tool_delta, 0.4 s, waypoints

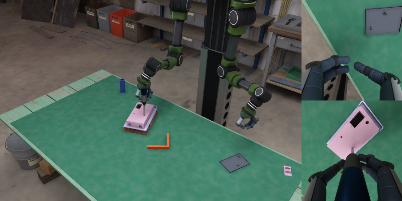R -57 1012 1559, -3 100 1, 84 2 54, 26, tips 0 -21 144, 12 22 145, -12 21 145. L 547 1098 1360, -1 100 0, -95 -1 -30, 8, tips 0 13 130, 12 -12 131, -12 -12 131. Base. Camera 1231, -1 55 84, 100 1 0

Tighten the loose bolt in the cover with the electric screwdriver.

R501503515499500500485t500521492i500484496m500485495 L500501500500500500501i500500500m500500500 B500500500
